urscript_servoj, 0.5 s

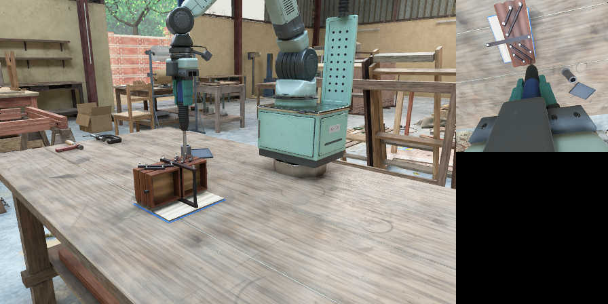R joints -4 24 -24 111 13 47 -28, 419 -144 281, 0 0 -100, 2 -100 0, 31. Camera 1030 668 389, -68 -69 -26, -71 70 -1
servoj([-0.0679, 0.4252, -0.4155, 1.9445, 0.2282, 0.8227, -0.4945])
rq_move(171)

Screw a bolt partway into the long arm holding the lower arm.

servoj([-0.0697, 0.4207, -0.4163, 1.9477, 0.2263, 0.8185, -0.4928])
rq_move(254)
